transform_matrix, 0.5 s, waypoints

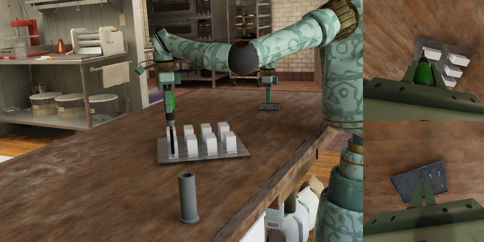R 504 -381 37, -1 0 -100, 19 -98 0, 9. L 543 445 183, 0 0 -100, 57 -82 0, 34. Base. Camera -202 1546 476, 52 -82 -25, -85 -52 -7
right matrix: 0.981 0.192 -0.005 0.504 0.192 -0.981 -0.003 -0.381 -0.006 0.002 -1.000 0.037; gripper: 0.009
left matrix: 0.822 0.569 -0.001 0.543 0.569 -0.822 0.002 0.445 0.000 -0.003 -1.000 0.183; gripper: 0.034
base: 0.000 0.000 0.000

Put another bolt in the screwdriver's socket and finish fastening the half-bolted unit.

right gripper: 0.010
left matrix: 0.822 0.569 -0.002 0.546 0.569 -0.822 0.007 0.444 0.003 -0.007 -1.000 0.182; gripper: 0.001
